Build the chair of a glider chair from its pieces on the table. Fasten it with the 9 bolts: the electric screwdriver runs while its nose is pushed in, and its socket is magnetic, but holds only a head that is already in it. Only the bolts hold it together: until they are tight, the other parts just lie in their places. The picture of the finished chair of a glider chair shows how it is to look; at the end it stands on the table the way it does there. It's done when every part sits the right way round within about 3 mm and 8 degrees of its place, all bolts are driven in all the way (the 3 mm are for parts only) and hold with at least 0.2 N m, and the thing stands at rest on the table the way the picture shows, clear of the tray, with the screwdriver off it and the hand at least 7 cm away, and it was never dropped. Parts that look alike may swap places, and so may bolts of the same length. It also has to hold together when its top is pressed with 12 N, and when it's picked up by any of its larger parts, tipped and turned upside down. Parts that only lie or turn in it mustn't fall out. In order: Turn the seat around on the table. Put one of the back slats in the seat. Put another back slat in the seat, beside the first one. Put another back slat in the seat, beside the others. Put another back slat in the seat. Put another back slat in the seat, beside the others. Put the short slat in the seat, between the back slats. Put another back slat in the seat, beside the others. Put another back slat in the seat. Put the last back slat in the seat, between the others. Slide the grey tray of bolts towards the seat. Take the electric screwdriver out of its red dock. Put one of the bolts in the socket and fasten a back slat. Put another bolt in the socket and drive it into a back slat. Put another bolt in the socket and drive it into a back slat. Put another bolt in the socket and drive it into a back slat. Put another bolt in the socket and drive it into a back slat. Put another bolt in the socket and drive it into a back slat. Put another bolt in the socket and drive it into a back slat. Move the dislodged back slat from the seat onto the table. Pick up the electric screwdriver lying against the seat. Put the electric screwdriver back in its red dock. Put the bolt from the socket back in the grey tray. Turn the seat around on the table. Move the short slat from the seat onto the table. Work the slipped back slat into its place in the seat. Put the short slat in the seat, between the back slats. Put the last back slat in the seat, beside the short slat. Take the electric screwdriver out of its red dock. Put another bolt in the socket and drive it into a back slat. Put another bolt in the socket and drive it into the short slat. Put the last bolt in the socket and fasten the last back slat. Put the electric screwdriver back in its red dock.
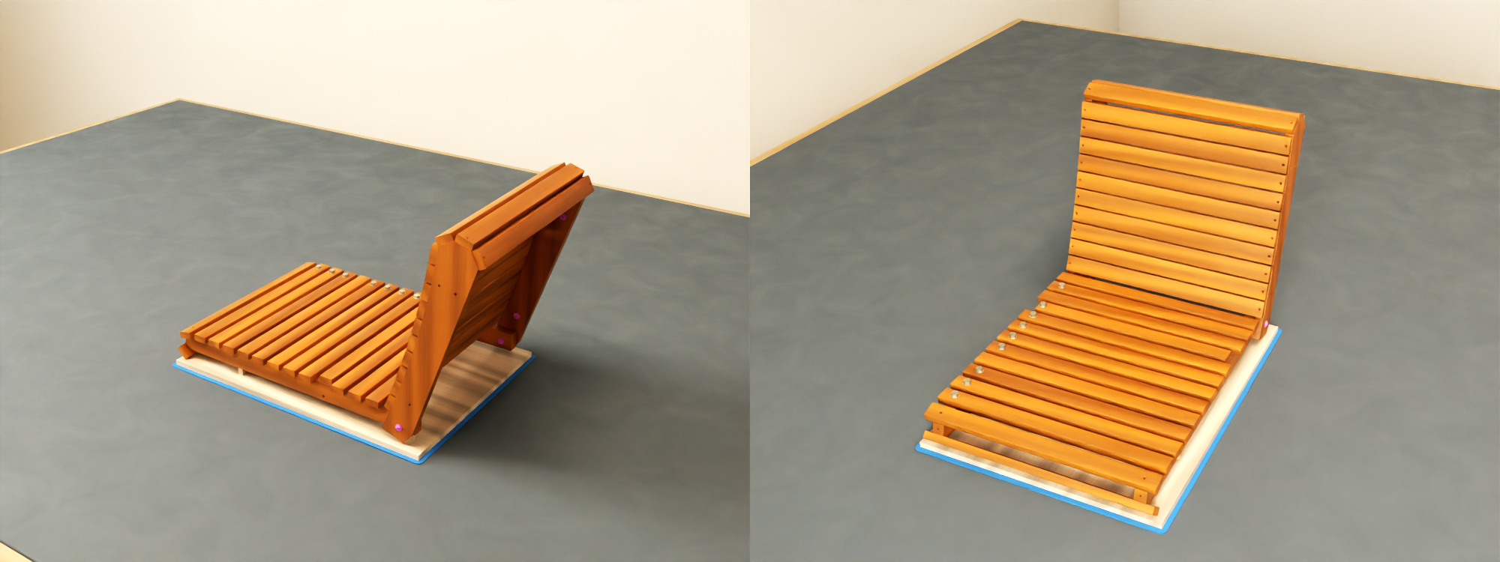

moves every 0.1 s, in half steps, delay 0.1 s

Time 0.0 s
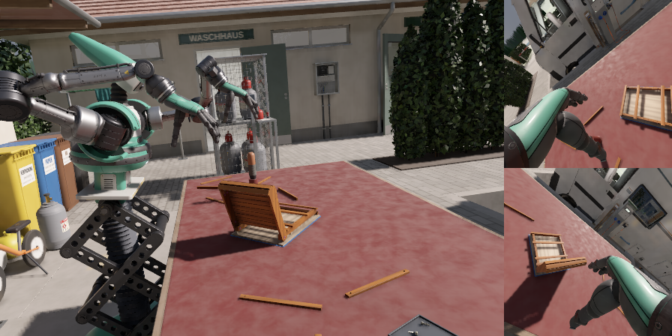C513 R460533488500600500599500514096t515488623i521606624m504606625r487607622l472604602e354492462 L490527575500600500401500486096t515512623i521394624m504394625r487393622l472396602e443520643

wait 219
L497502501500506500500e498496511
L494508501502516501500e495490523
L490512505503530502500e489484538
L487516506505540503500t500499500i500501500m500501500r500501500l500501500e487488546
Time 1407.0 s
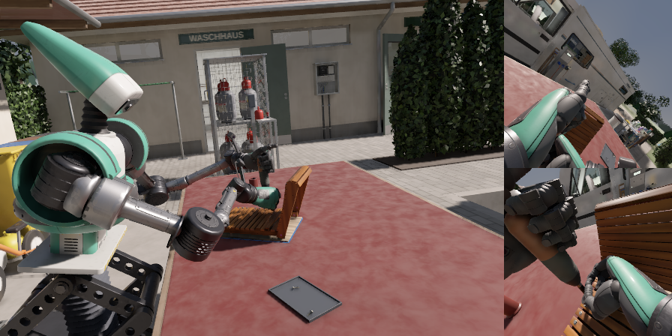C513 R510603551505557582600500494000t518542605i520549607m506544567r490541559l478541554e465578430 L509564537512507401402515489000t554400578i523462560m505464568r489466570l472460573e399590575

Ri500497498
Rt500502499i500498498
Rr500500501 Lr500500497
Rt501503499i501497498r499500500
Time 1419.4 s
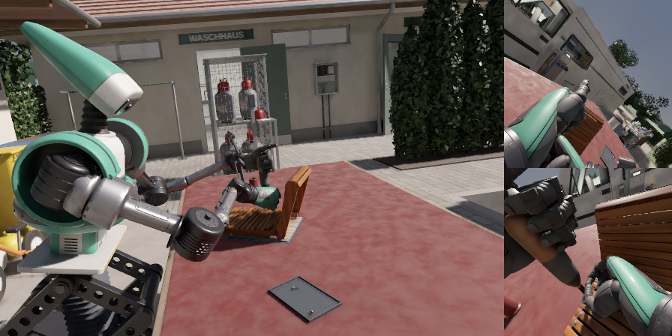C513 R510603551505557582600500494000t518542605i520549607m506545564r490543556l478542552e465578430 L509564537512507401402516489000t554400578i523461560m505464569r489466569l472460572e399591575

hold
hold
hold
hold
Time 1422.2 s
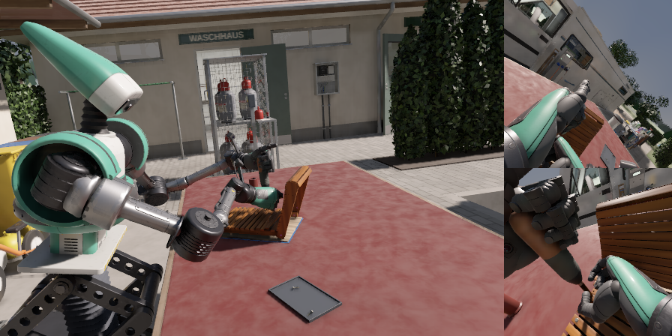C513 R508603552505557582600500494012t518528606i518566608m506543574r490541566l479539560e464578430 L509564536512507401402516489000t554400578i523461559m505464567r489466568l472460571e399591575

R500502514e503490514
R502502511 Li500499499
hold
R501500503
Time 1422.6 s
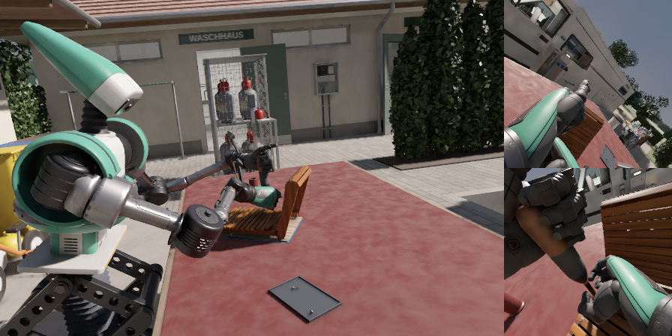C513 R508603554505557582600500494012t518528606i518566608m506543574r490541566l479539560e464577433 L509564537512507401402516489000t554400578i523461559m505464567r489466568l472460571e399591575

Rt500501500i500499500
Rt500503500
Rt500503499i500497499m500500499l500500499
Rt500505498i500495498m500500497r500500497l500500497 Lm500500496
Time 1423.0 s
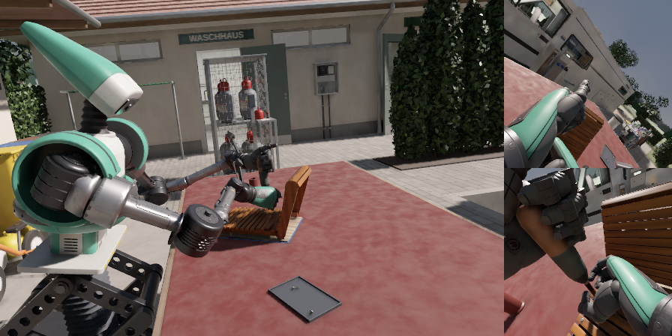C513 R508603555505557582600500494010t518530607i518565608m506543574r490541566l479539560e464577433 L509564537512507401402516489000t554400578i523461559m505464567r489466568l472460571e399591575

Rt500505497i501494497
Rt500505498i501495498m500500497r500500497l501500497
Rm500500497r500500497l501501497
Rt500503500i500498500m500500497r500500497 Li499499499
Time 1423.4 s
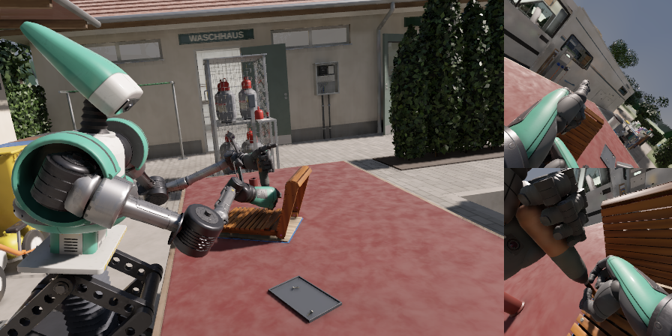C513 R508603554505557582600500494001t517535604i519559605m506543571r490541562l479539556e464577433 L509564537512507401402516489000t554400578i524461560m506465569r489466571l472460573e399591575

Ri500497500m500500497l500500498
Rt501503500m500500497r500500497l500500498 Lr499500494
R499500502i500498500m500500497l500500498
Rt500501501m500500497r500501498
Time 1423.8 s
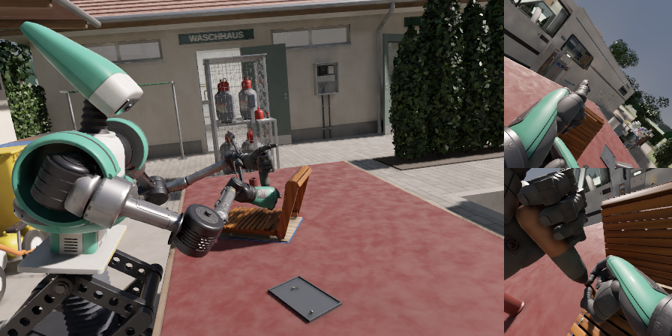C513 R508603554505557582600500494000t518536604i519558606m507544567r490541559l479540554e464577433 L509564537512507401402516489000t554400578i523460560m506465569r489467570l472460573e399591575

Ri500499500m500501498l500501499
Rt500500501m500501501r499501501l500501501
Ri500500501m500500503r499500502l500500502
Rt501498501i500502501m500499504r500500503l500500503
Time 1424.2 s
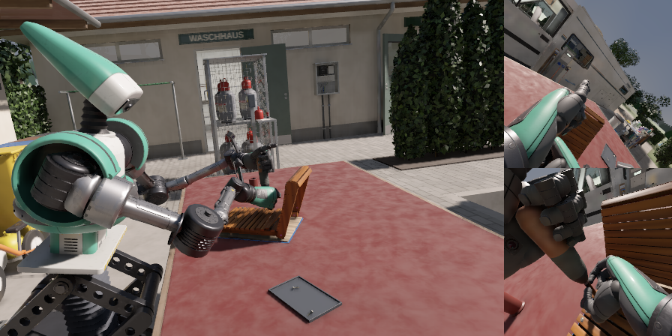C513 R508603554505557582600500494000t517536605i518558607m507544566r490541558l479541553e464577433 L509564537512508401402516489000t554400578i523460560m506465568r489467570l472460573e399590575

Rm500499503r500499503l500499503
Rt500499501m500500503r500500503
Rt500498501i500501500m500500506r500499505l500499504
Li500499499
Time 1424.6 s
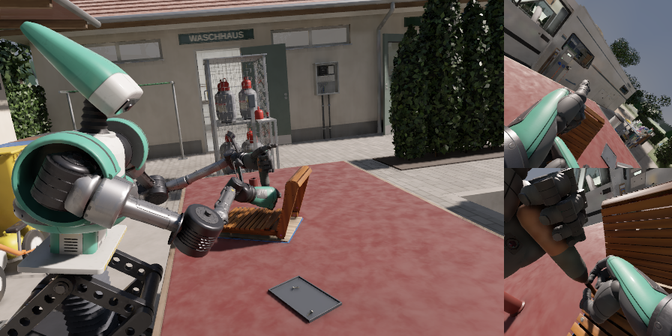C513 R508603555505557582600500494003t518534606i518560608m507544570r490541562l479539556e464577433 L509564537512508401402515489000t554400578i523460559m506465567r489467568l472461572e399590576

Rt500499500 Lr500500497
Rr500500501 Lm500500497
Li500499499
Lr500500497
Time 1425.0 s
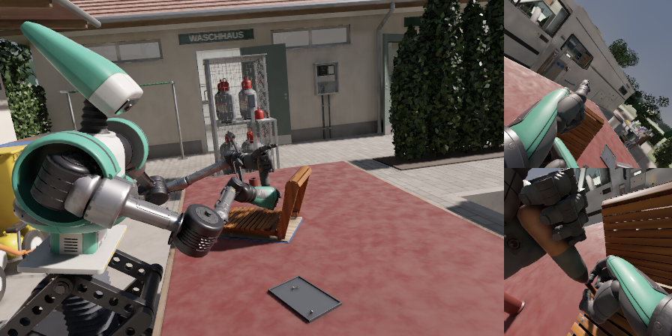C513 R508603555505557582600500494005t518533606i518561608m507543575r490540566l478539559e464577433 L509564536512507401402516489000t554400578i523460558m506464566r489467567l472461571e399591575

hold
hold
Lm500499496
hold
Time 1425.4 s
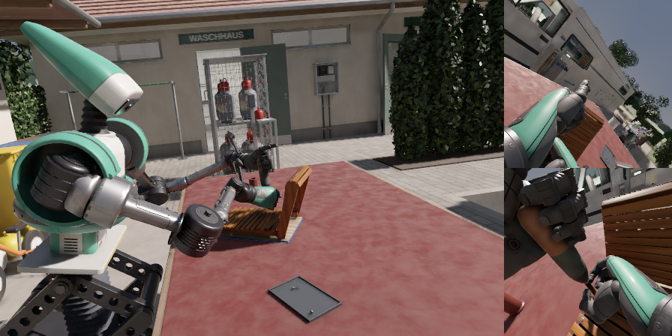C513 R508603555505557582600500494005t518533606i518561608m507543575r490540566l478539559e464577433 L509564536512507401402516489000t554400578i523460558m506465566r489467567l472461571e399591575

hold
Li500499499
hold
hold
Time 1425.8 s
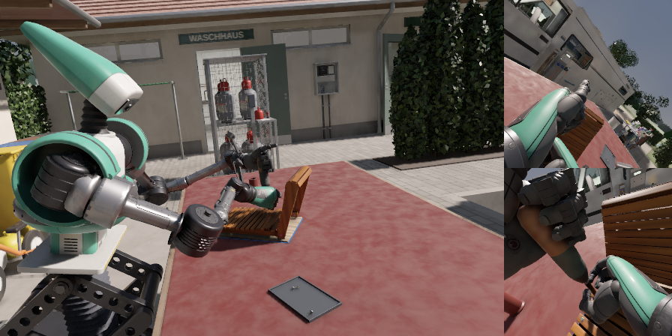C513 R508603555505557582600500494005t518533606i518561608m507543575r490540566l478539559e464577433 L509564536512507401402516489000t554400578i523459558m506465566r489467567l472461571e399591575

hold
Li499499499
hold
hold
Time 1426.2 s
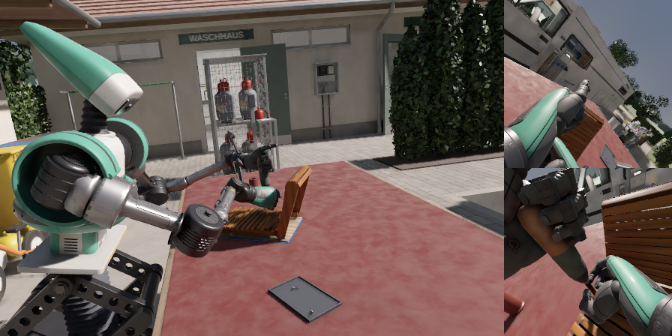C513 R508603555505557582600500494005t518533606i518561608m507543575r490540566l478539559e464577433 L509564536512507401402516489000t554400578i523459558m506465566r489467567l472461571e399591575

hold
hold
hold
hold
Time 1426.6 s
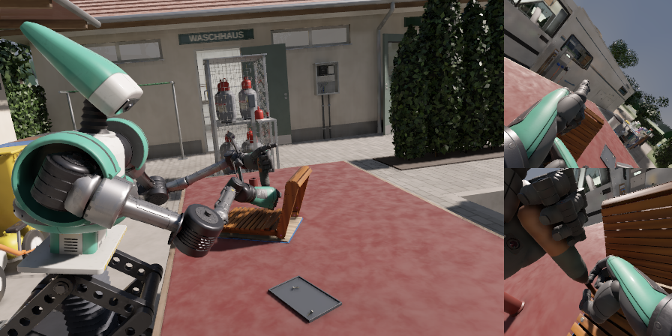C513 R508603555505557582600500494005t518533606i518561608m507543575r490540566l478539559e464577433 L509564537512507401402516489000t554400578i523459558m506465566r489467568l472461572e399591575

Li500498499
hold
hold
hold
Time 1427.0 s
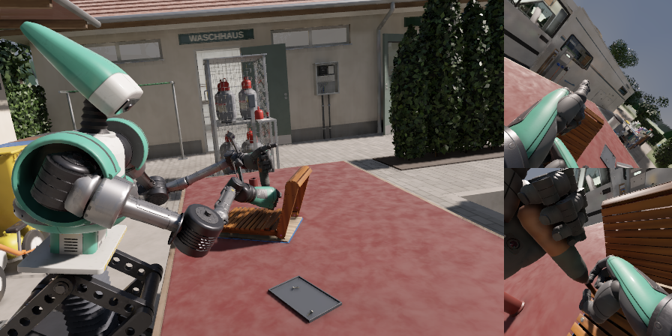C513 R508603555505557582600500494005t518533606i518561608m507543575r490540566l478539559e464577433 L509564537512507401402516489000t554400578i523459558m506465567r489467568l472460572e399591575

hold
hold
Ll500501498
hold
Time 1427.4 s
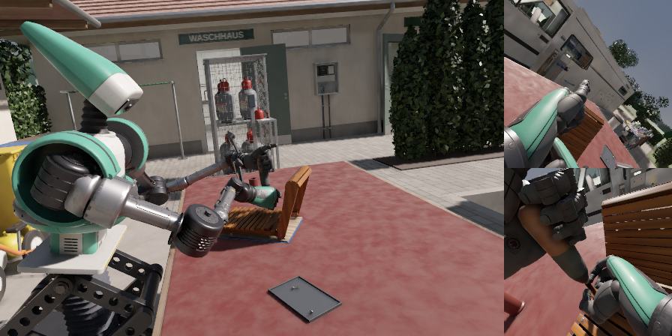C513 R508603555505557582600500494005t518533606i518561608m507543575r490540566l478539559e464577433 L509564537512507401402516489000t554400578i523458558m506465567r489467568l472460572e399591575

hold
hold
Li500499498
hold
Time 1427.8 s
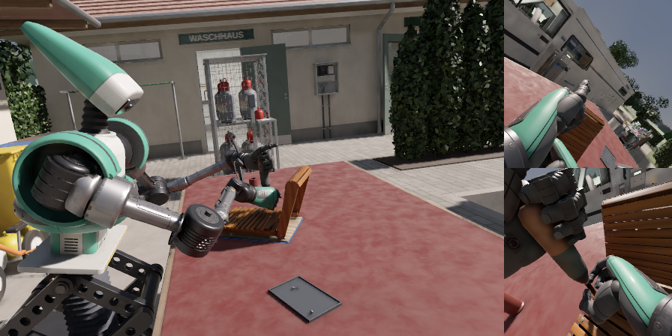C513 R508603555505557582600500494005t518533606i518561608m507543575r490540566l478539559e464577433 L509564537512506401402516489000t554400578i523458558m506464568r489467569l472460572e399591575

hold
hold
hold
hold
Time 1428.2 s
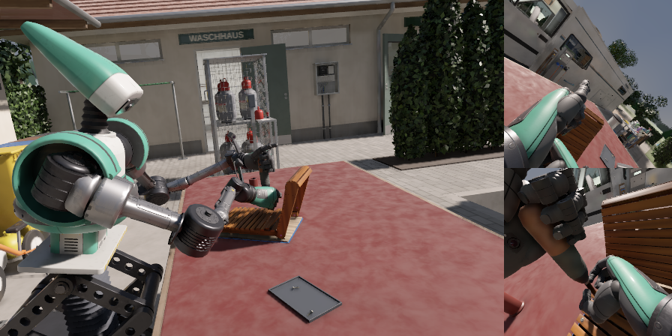C513 R508603555505557582600500494005t518533606i518561608m507543575r490540566l478539559e464577433 L509564537511507401402516490000t554400578i523457557m506465568r489467569l472461572e400591575

hold
hold
hold
hold
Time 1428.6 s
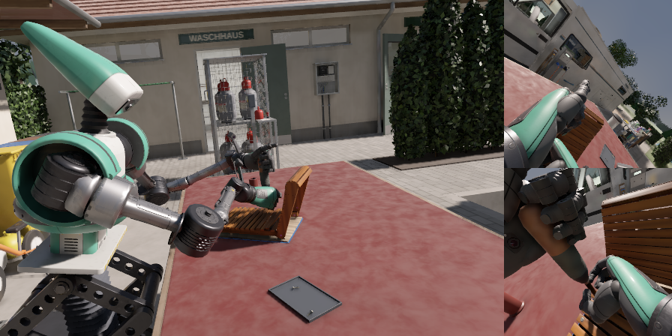C513 R508603555505557582600500494005t518533606i518561608m507543575r490540566l478539559e464577433 L509564537511507401402516490000t554400578i523457557m506465568r489467569l472461573e400591575

Li499499499
hold
hold
hold
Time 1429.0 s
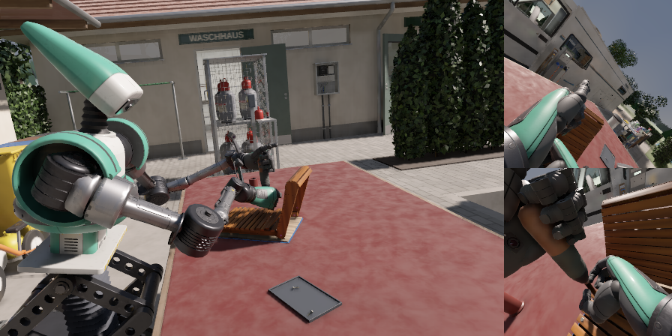C513 R508603555505557582600500494005t518533606i518561608m507543575r490540566l478539559e464577433 L509564537511507401402516490000t554400578i523457557m506465568r489467569l472461573e400591575

hold
hold
hold
Li500499499
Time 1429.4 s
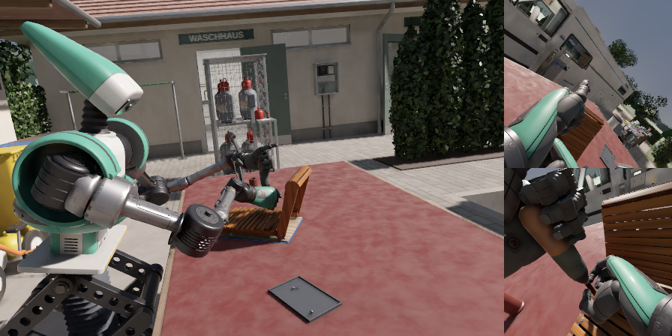C513 R508603555505557582600500494005t518533606i518561608m507543575r490540566l478539559e464577433 L509564537511507401402516490000t554400578i523457557m506465568r489467569l472461573e400591575

hold
hold
Li500498499
hold
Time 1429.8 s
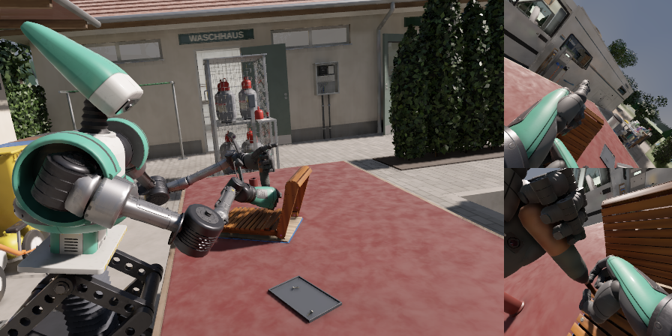C513 R508603555505557582600500494005t518533606i518561608m507543575r490540566l478539559e464577433 L509564537511507401402516490000t554400578i523457557m506465568r489467569l472461573e400591575

hold
hold
Li500498500
hold
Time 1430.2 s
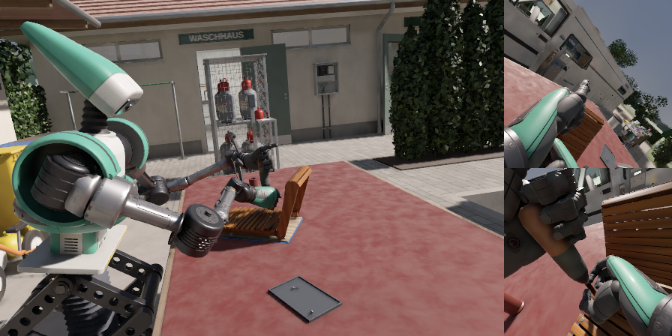C513 R508603555505557582600500494005t518533606i518561608m507543575r490540566l478539559e464577433 L509564537511507401402516490000t554400578i523456556m506465568r489467569l472461573e400591575

hold
Li499499499
Li500499498
L497504498497498501500t501500500i499500501m499498498r500498498l500499498
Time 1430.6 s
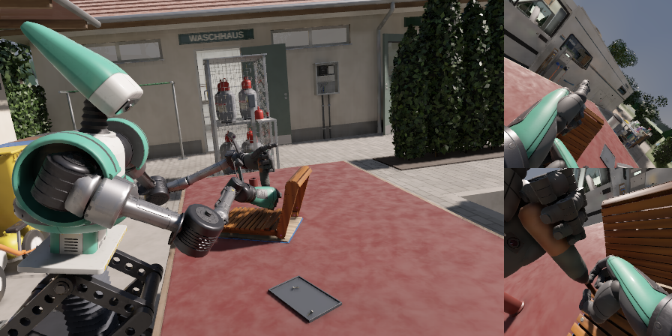C513 R508603555505557582600500494005t518533606i518561608m507543575r490540566l478539559e464577433 L509564537511507401402516490000t554400578i523454556m506465568r489467569l472461573e400591575

L500498500500500500500t505502501i499499514m499492510r500491508l499495502
Lt507503502i499493527m499483520r499482516l499492502
L500500500t508503502i499488529m500477522r499480516l499490502
Lt506503501i500488517m501482515r500485511l499492501
